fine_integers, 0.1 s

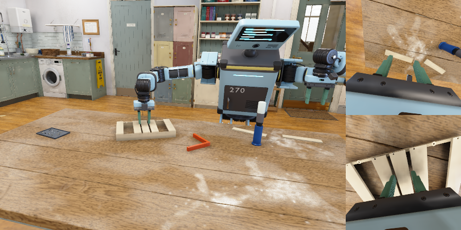R 473 -556 53, 0 0 -100, -44 90 0, 41. L 451 292 232, -1 0 -100, 0 -100 0, 56. Base. Camera 1631 -119 491, -93 -22 -31, -23 97 2
47283,-55578,5314,7012,-30609,-56,4116,45104,29221,23172,-31412,-40,84,5616,0,0,0

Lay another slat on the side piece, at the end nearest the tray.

47031,-54350,6014,7145,-30578,-56,5616,45103,29219,23179,-31414,-40,84,5617,-1,-12,0
